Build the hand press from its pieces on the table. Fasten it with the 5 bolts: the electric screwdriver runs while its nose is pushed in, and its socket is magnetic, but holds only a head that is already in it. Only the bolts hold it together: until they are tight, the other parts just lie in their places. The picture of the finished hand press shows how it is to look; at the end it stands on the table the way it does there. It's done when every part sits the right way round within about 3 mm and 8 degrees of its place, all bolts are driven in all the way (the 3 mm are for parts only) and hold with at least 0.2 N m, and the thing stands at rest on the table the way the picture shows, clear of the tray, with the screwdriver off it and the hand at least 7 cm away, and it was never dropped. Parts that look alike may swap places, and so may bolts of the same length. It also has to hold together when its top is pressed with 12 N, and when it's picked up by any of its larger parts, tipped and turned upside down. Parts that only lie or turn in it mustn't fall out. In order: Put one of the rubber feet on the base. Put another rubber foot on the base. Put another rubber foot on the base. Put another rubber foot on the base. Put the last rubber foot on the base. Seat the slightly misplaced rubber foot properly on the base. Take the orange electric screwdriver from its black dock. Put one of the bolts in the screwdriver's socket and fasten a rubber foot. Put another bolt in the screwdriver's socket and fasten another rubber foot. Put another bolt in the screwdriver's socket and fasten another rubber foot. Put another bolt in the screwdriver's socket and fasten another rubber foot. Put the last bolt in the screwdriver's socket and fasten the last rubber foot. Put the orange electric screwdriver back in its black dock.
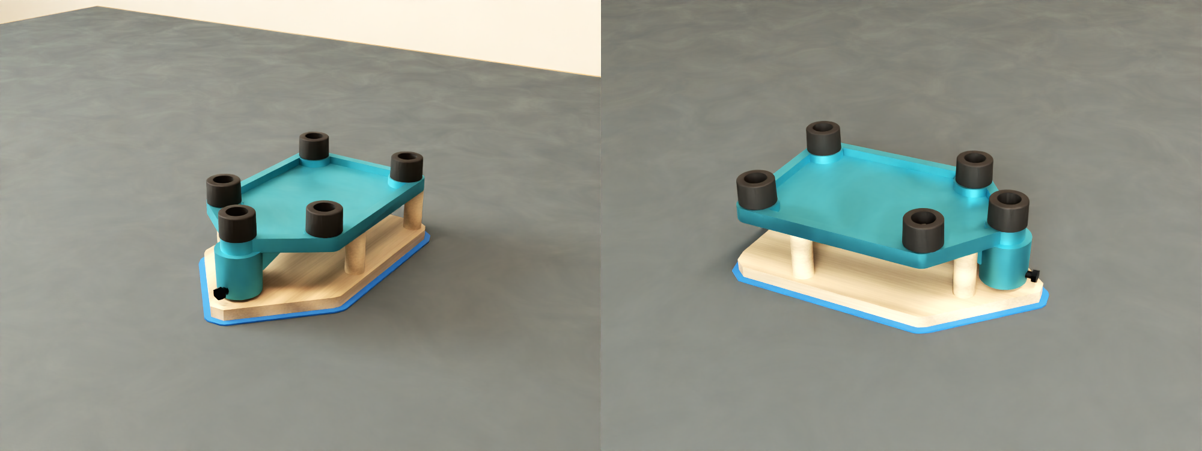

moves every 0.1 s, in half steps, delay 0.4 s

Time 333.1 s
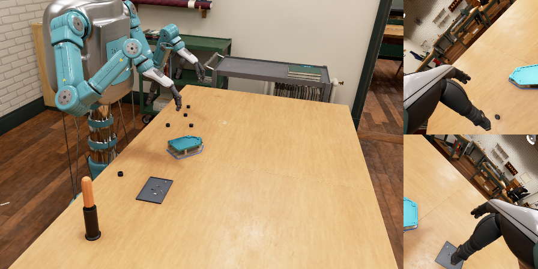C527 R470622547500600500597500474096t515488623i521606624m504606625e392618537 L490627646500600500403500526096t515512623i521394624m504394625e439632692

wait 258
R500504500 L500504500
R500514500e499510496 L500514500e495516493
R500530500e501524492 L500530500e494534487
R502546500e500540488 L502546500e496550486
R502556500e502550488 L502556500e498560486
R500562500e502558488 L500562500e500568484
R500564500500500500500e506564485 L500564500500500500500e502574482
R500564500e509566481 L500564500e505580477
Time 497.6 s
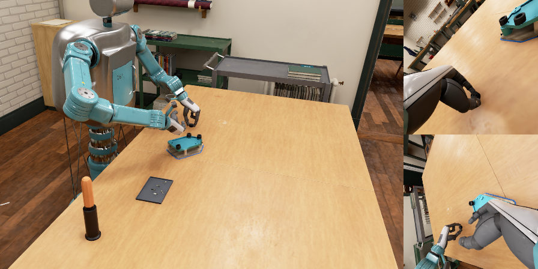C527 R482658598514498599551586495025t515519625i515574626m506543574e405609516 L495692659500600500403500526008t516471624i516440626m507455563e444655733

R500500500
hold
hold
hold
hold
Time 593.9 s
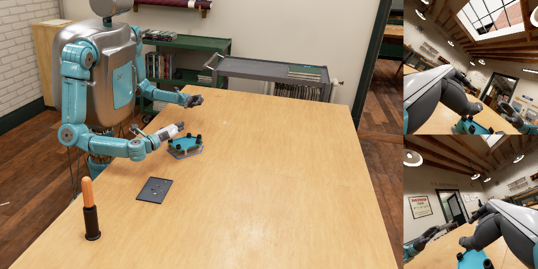C527 R479660581526525593588454488024t515520624i515574625m506544574e378662559 L494658638475500403412543523025t515481624i515426625m506457574e421666717

R500506498466500503500
R500508498466502501500
R502508498464502501500
R500506498464500501500
R500506498464500503500
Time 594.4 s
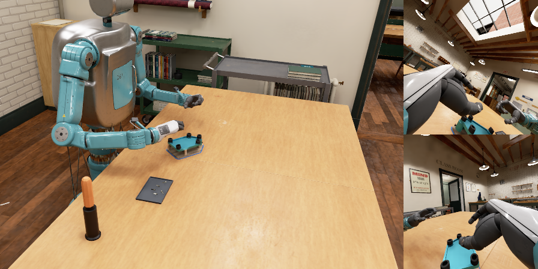C527 R479663580525554580589454503024t515520624i515574625m506544574e377658550 L494658638475500403412543523025t515481624i515426625m506457574e421666717

R500508500464500503500
R502508500464500501500
R502508500464500501500
R500508500464500501500
R500510500466500501500
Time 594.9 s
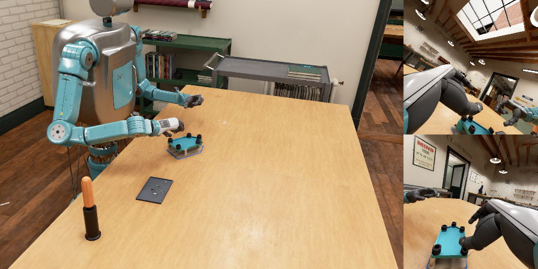C527 R479666579525577559590459517024t515520624i515574625m506544574e376653542 L494658638475500403412543523025t515481624i515426625m506457574e421666717

R500510500466500501500
R500510502464502503500
R500508500468502502500
R500506500474500502500
R500504500482500500500
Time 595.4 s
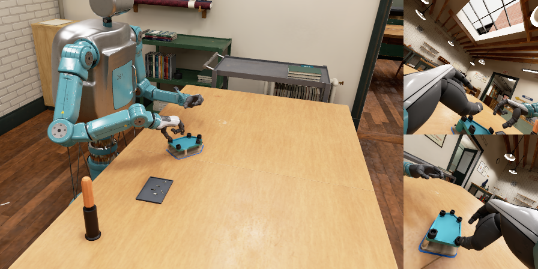C527 R479669577524592531590467529024t515520624i515574625m506544574e379651539 L494658638475500403412543523025t515481624i515426625m506457574e421666717

R500504500488500500500
R500502500492500501500
hold
hold
hold
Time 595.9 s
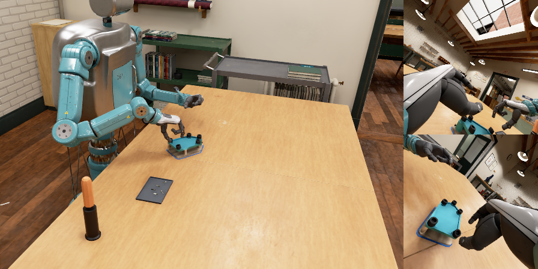C527 R479671577523597511590474534024t515520624i515574625m506544574e382652540 L494658638475500403412543523025t515481624i515426625m506457574e421666717

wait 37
R502504502
R503512504
R505520507
R507526509
R509526509
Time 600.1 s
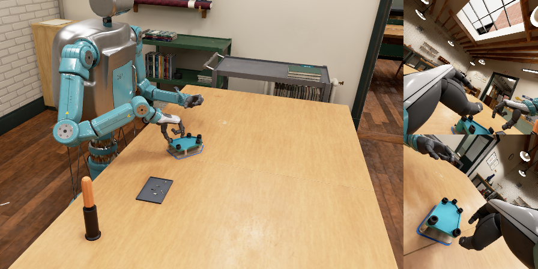C527 R480671577523597509591475535024t515520624i515574625m506544574e383652540 L494658638475500403412543523025t515481624i515426625m506457574e421666717

R507526507
R505524505
R505520503
R504516501
R502512500
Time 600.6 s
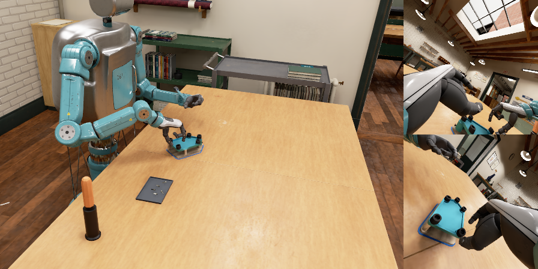C527 R481677579523597509591476535024t515520624i515574625m506544574e383654543 L494658638475500403412543523025t515481624i515426625m506457574e421666717

hold
R500502500
Rt500501500i500501500
Rt500505500i500496500
hold
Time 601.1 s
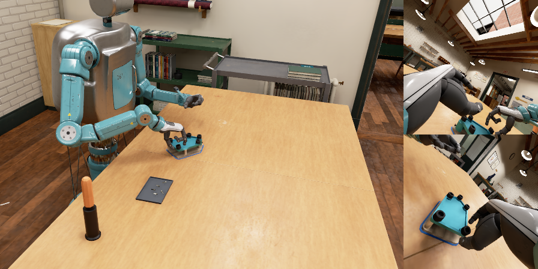C527 R482681579523597509591475535024t515520624i515574625m506544574e383655544 L494658638475500403412543523025t515481624i515426625m506457574e421666717

Rt500505500
Rt500504500i500496500
Rt500504500
Rt500504500i500496500
Rt500504500i500496500
Rt500504500
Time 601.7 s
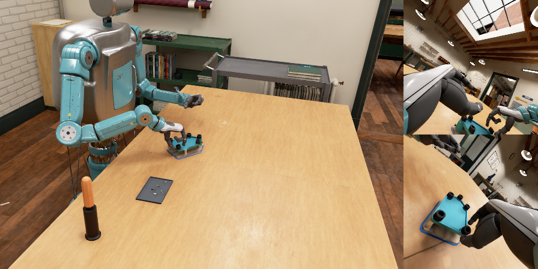C527 R482681579523597509591475535016t515526624i515570625m506544574e383655544 L494658638475500403412543523025t515481624i515426625m506457574e421666717

Rt500504500i500496500
Rt500504500i500496500
Rt500500499i500499500
Rt500504499i500496499m500500499
Rt500508498i501492498m500500497
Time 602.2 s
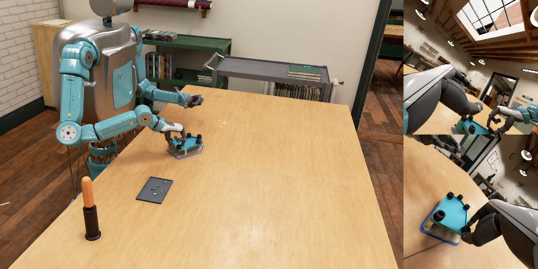C527 R482681579523597509591475535009t515531624i515566625m506544574e383655544 L494658638475500403412543523025t515481624i515426625m506457574e421666717

Rt500510497i501491497
Rt501509497m500500497
Rt501510497i501490497m500500497
Rm500500497
Rm500500497
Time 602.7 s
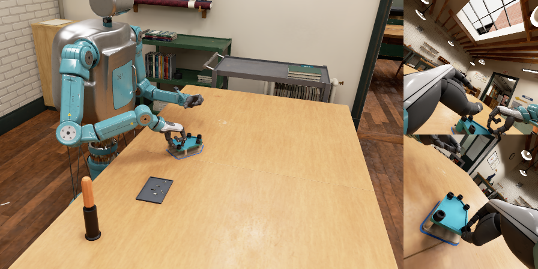C527 R482681579523597509591475535007t515532624i515564625m506544572e383655544 L494658638475500403412543523025t515481624i515426625m506457574e421666717

Rm500500497
Rm500500497
Rm500500497
Rm500500497
hold
Rm500501498
hold
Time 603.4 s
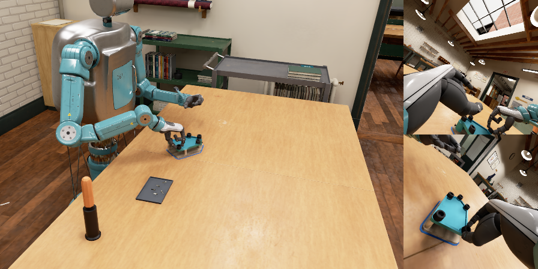C527 R482681579523597509591475535006t515532624i515563625m507544565e383655544 L494658638475500403412543523025t515481624i515426625m506457574e421666717

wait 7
R500498500
R500496500
R500494500
R500492500
R500488500498500500500
R502486502494500503500
R503486504489502508500
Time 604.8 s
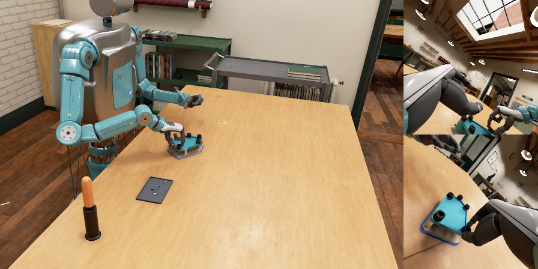C527 R482680579523597509591475535007t515532624i515563625m507545563e383655544 L494658638475500403412543523025t515481624i515426625m506457574e421666717

R503486504485502510500
R503488504485502510500
R503490504487500508500
R503492504489500506500
R500494502492500503500
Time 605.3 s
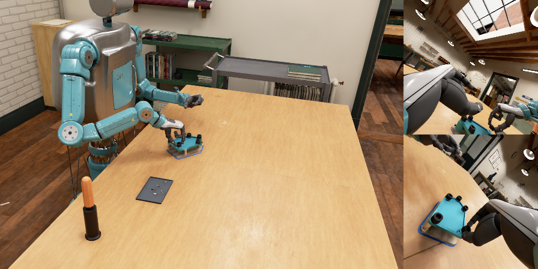C527 R482677579520598504592480535007t515532624i515563625m507545563e387655544 L494658638475500403412543523025t515481624i515426625m506457574e421666717

R500498502496500503500
R500500500
hold
hold
hold
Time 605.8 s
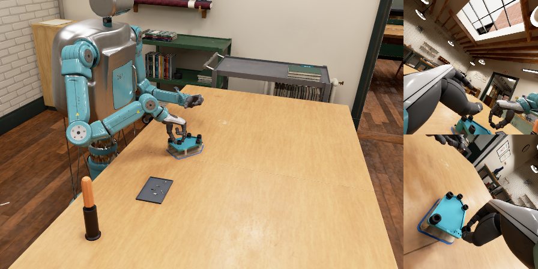C527 R482675580514599494593489536007t515532624i515563625m507545563e392654545 L494658638475500403412543523025t515481624i515426625m506457574e421666717

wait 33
Rt500510498
hold
Rt500510497
hold
Rt501510497
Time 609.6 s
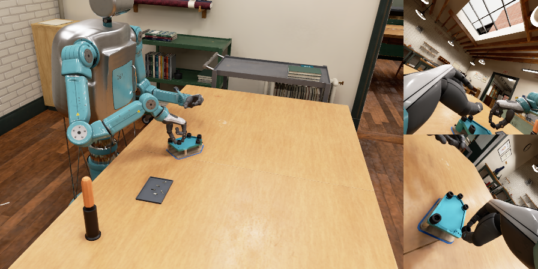C527 R483675580514599494593489536007t515532624i515563625m507545563e393654545 L494658638475500403412543523025t515481624i515426625m506457574e421666717

hold
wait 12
Rt502510497
hold
hold
Rt501510497
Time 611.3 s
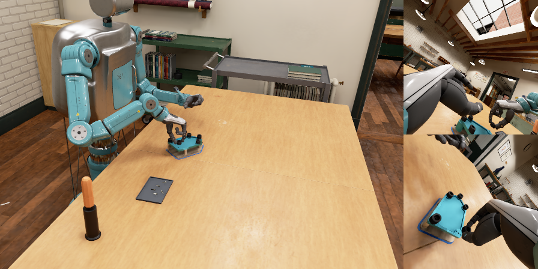C527 R483675580514599494593489536007t515533624i515563625m507545563e393654545 L494658638475500403412543523025t515481624i515426625m506457574e421666717

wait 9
R500502500
R500506500t500510497
R500510500502500500500
R500510502
R500510500
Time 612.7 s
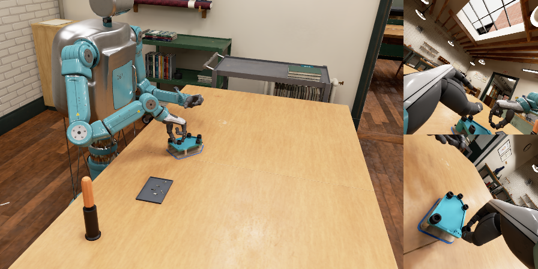C527 R483675580514599494593489536007t515533624i515563625m507545563e393654545 L494658638475500403412543523025t515481624i515426625m506457574e421666717

R500510500
R500510500t501510497
R500508500
R500506500
hold
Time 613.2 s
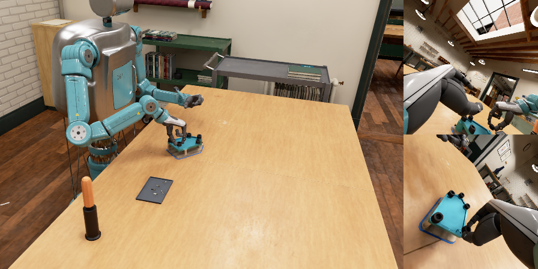C527 R483678580514599495593489536007t515533624i515564625m507545563e391655545 L494658638475500403412543523025t515481624i515426625m506457574e421666717

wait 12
R500502500
R500504500
R498506500
hold
R500504500
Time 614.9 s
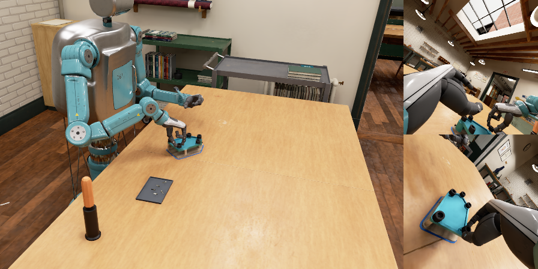C527 R483679580514599495593489536007t515533624i515564625m507545563e391655545 L494658638475500403412543523025t515481624i515426625m506457574e421666717

R500504502
R500504502
R500504500
R500504500
R500504500
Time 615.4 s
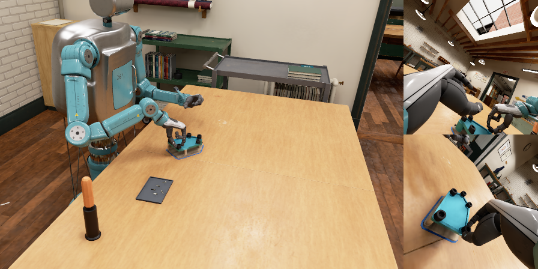C527 R482680580514599494593489536007t515533624i515564625m507545563e390655545 L494658638475500403412543523025t515481624i515426625m506457574e421666717

R500504500
R500506500502500502500
hold
R500506500
hold
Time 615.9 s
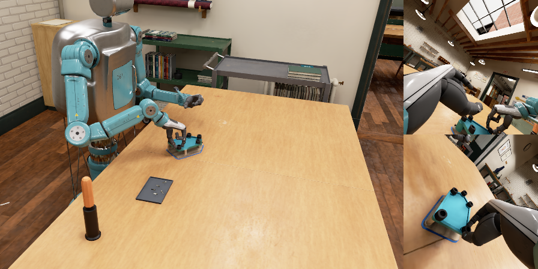C527 R483681580514599494593489536007t515533624i515564625m507545563e390655546 L494658638475500403412543523025t515481624i515426625m506457574e421666717

R498504500
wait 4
Rt502510498
hold
Re502490486
Rt502510497
hold
hold
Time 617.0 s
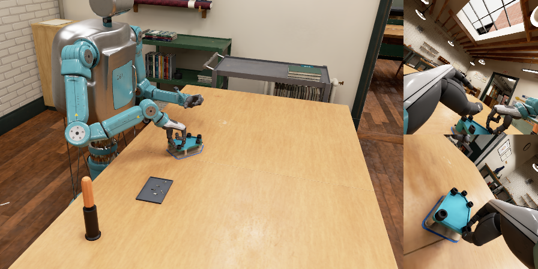C527 R482681580514599495593489536006t515533624i515564625m507545563e390655546 L494658638475500403412543523025t515481624i515426625m506457574e421666717

R500504500
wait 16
Rt503510497
hold
hold
hold
hold
hold
hold
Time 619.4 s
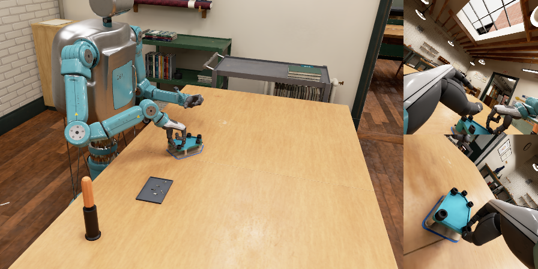C527 R482682580513599495593489536006t515533624i515564625m507545563e390654544 L494658638475500403412543523025t515481624i515426625m506457574e421666717

hold
hold
Rt502510497
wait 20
Rt501509497
hold
hold
hold
hold
hold
hold
hold
hold
hold
hold
Rt501505499i501495499
Rt500501500i500499500
Rt500499500i500501500
Rt500498500i500501500
Rt500498500i500502500
Rt500497500i500502500
Rt500494500i500505500m500499504
Rt501494500i500504500m500498507
Ri500502500m500498508
Rm500500506
